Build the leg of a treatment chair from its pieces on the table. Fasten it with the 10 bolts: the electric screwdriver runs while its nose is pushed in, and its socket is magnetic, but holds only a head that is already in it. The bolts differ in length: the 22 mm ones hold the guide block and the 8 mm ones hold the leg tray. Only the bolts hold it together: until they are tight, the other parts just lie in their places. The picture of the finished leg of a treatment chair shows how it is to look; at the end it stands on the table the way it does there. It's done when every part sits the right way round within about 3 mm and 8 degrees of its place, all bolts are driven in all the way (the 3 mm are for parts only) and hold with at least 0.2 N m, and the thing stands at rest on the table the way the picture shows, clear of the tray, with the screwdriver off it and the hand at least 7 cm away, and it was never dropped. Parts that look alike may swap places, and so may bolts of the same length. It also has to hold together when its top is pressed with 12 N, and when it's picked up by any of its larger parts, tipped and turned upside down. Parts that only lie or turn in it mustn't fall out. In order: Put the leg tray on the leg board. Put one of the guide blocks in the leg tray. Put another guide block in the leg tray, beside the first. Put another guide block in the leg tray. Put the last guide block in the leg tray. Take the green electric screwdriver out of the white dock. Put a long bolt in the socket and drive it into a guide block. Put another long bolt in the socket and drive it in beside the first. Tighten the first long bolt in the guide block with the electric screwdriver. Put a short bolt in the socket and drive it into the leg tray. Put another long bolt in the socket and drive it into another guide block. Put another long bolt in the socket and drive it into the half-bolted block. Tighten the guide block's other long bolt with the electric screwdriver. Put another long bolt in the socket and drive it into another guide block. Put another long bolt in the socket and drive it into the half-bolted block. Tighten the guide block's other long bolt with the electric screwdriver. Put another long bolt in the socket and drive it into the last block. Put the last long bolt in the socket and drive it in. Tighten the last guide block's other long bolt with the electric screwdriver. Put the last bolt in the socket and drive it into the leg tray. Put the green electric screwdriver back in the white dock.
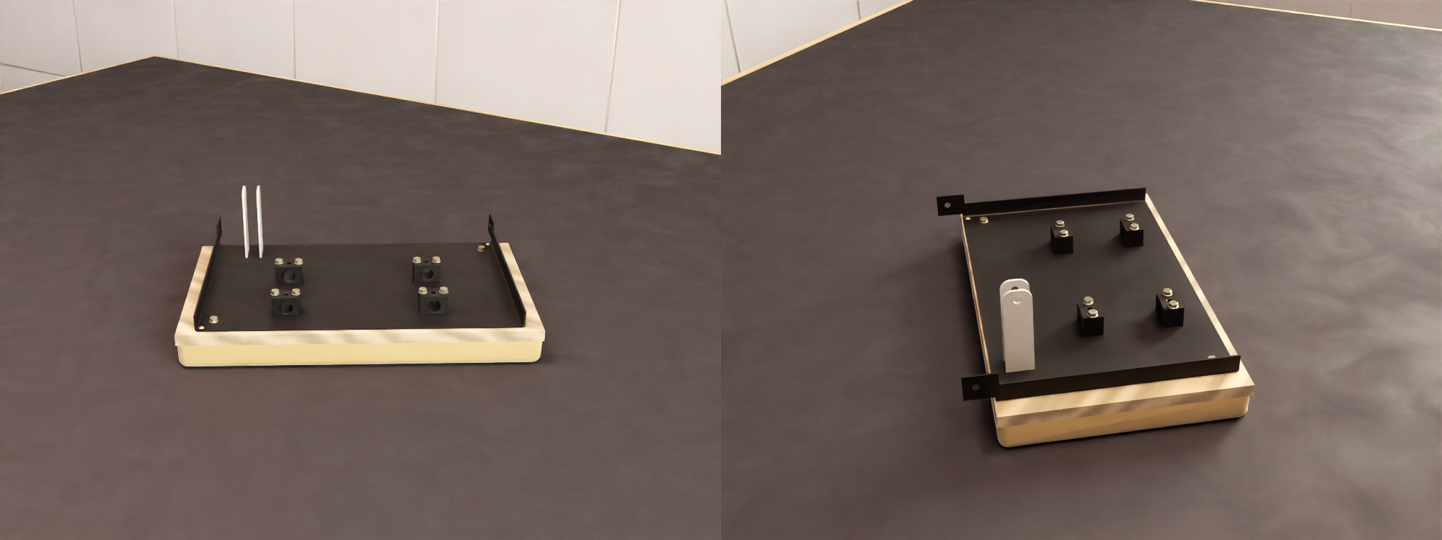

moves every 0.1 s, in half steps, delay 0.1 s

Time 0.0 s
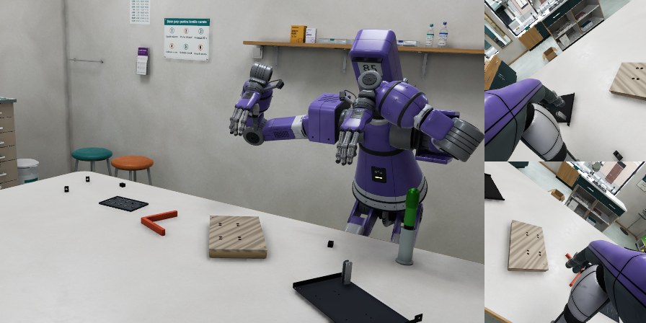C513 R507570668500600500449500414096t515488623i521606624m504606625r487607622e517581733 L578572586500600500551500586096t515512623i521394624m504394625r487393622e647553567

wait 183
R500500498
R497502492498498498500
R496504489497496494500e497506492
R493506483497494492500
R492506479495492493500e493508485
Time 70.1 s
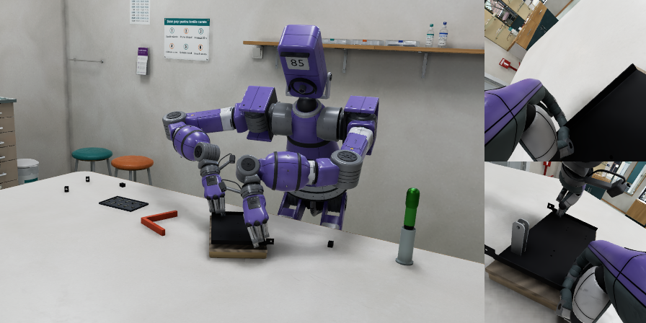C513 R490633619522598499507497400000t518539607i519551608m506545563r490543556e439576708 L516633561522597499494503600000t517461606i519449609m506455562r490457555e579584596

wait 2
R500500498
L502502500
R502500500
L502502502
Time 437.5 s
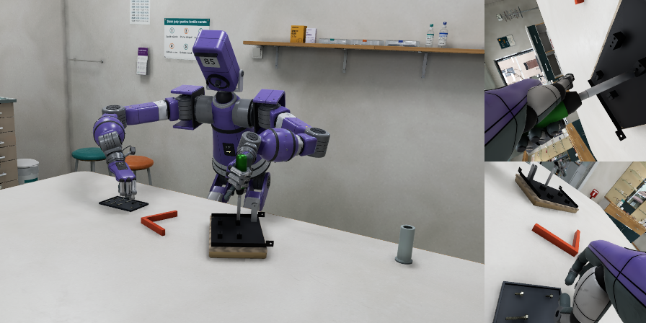C513 R407633648506599491558489419006t517532607i518562608m506544574r490540566e371576741 L510601590549536421586491550000t563403579i521469573m505472561r489475558e569581680

hold
hold
hold
hold
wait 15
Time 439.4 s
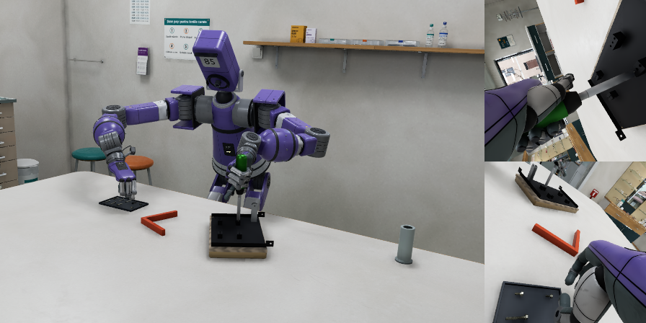C513 R407633648506599491558489419006t517532607i518562608m506544574r490540566e371576741 L510601590549536421586491550000t563403579i521469573m505472561r489475558e569581680

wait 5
R502506500500496500500
R504516501500488500500
R506526501500484500500
R508532501500484500500
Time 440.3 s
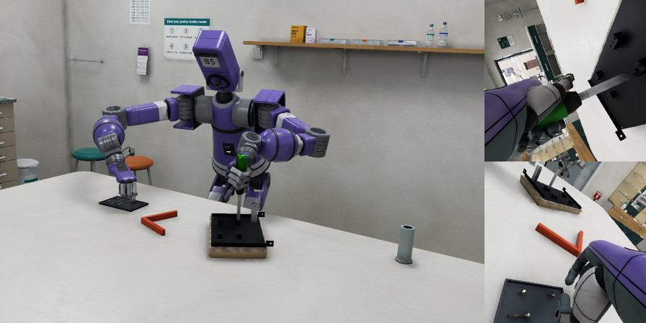C513 R408635648507599492563489423006t517532607i518562608m506544574r490540566e372578740 L510601591549536421586491550000t563403579i521469573m505472561r489475558e569581680

R506530501500488500500
R502520500
R502512500
hold
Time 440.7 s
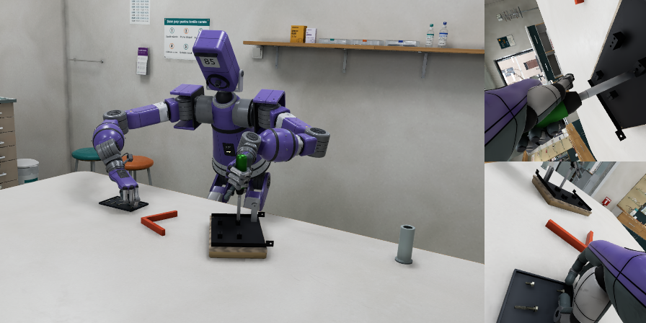C513 R409640648507599492567489426006t517532607i518562608m506544574r490540566e373581739 L510601590549536421586491550000t563403579i521469573m505472561r489475558e569581680

hold
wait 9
R500504498
R500508498
R500508500
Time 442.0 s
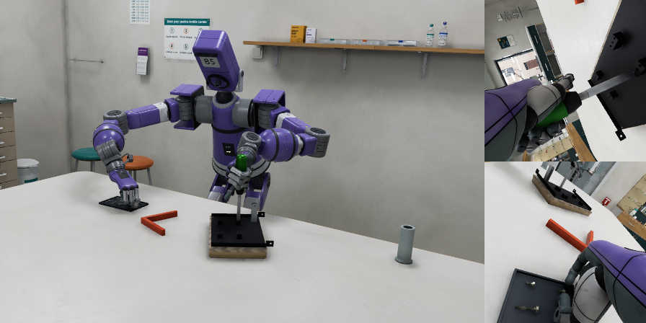C513 R409640648507599492567489426006t517532607i518562608m506544574r490540566e373581739 L510601591549536421586491550000t563403579i521469573m505472561r489475558e569581680

hold
R497506505
R493508507
R491510510i500500501
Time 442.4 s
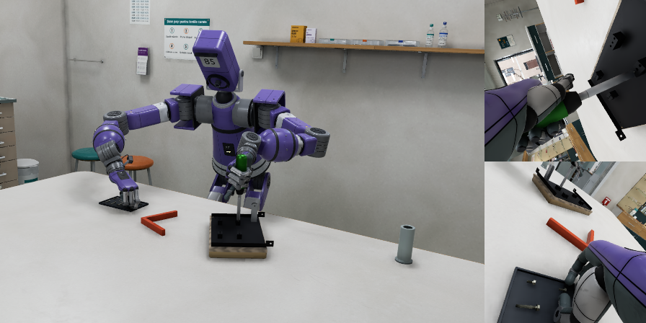C513 R408641648507599492567489426006t517532607i518562607m506544574r490540566e373582739 L510601591549536421586491550000t563403579i521469573m505472561r489475558e569581680

R491508510t500499500i500501501
R491508510
R491504508
hold
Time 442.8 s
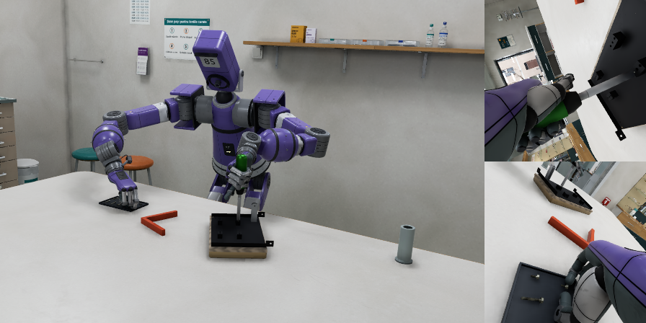C513 R407641650507599492567489426005t517533605i518563608m506544574r490540566e372582741 L510601591549536421586491550000t563403579i521469573m505472561r489475558e569581680

Rt501496501
Ri500499500
Rt501496502
Rt500497502e510560510
